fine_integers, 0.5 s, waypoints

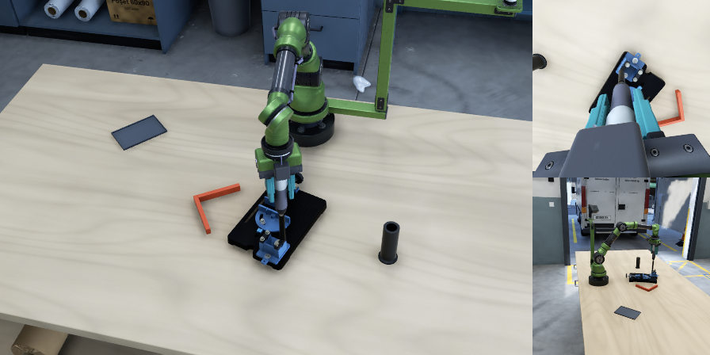R 501 51 234, 4 2 -100, 44 -90 0, 34. Camera 1487 334 1287, -68 -22 -70, -26 97 -5
50063,5055,23388,-30515,-7003,-703,3426

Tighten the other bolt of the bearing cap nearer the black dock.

50750,4949,26251,-30518,-6984,-714,10
